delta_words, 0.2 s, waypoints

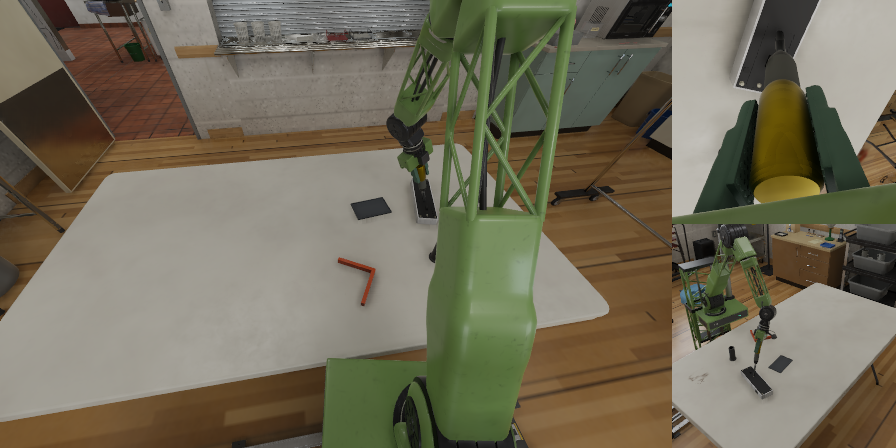R 311 568 739, 43 90 6, 74 -38 56, 34. Base. Head 2 48. Camera 746, 0 74 67, 100 0 0

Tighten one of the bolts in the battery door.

R left 3 up 5 tipaway 0 close 34 B500500500
